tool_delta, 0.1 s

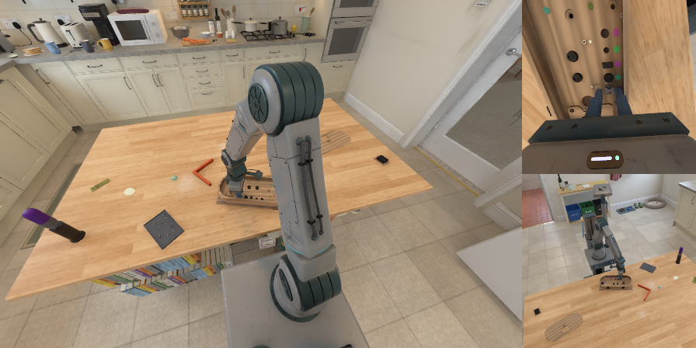R -92 632 441, 0 100 0, -10 0 -99, 24. Base. Head -15 49. Camera 679, 0 75 66, 100 0 0

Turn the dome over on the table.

R503492466500500503500
